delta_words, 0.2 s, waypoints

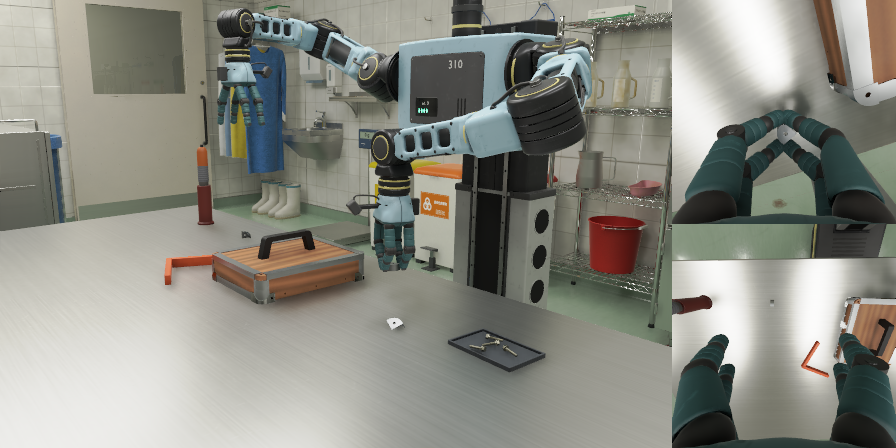R -231 60 1441, 0 100 0, 63 0 -78, 112, tips 19 -66 131, 19 66 131, -19 66 131, -19 -66 131. L 107 316 1081, 0 100 0, -25 0 97, 0, tips 19 4 131, 19 -6 131, -19 -6 131, -19 5 131. Base. Camera 366, 0 22 98, 100 1 0

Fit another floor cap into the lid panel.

R right 0 L left 26 up 15 near 36 cw 5t500499499i500503499m500501499r500499499 B500500500
